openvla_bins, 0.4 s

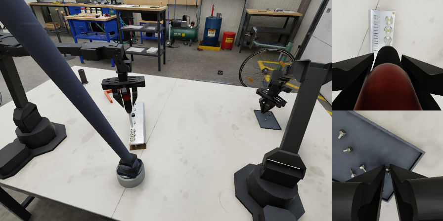R 528 5 909, 2 79 61, -36 -56 74, 6. L -150 -26 659, 2 80 60, -99 10 -11, 34. Camera 571, 1 -80 -60

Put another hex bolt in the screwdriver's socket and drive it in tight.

125 130 129 128 128 128 4 128 128 128 128 128 128 91
